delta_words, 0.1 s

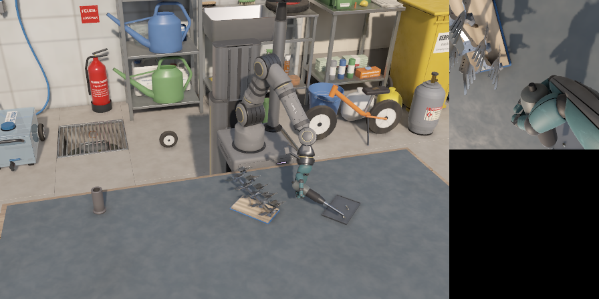R 284 1003 1348, -7 32 -94, -4 94 33, 0, tips 13 30 103, 18 44 104, 4 39 102. Base. Camera 1843, 1 52 86, 100 -1 0

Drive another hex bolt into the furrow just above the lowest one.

R down 1 away 2 tipaway 0t501505499i499495498m499498500 B500500500
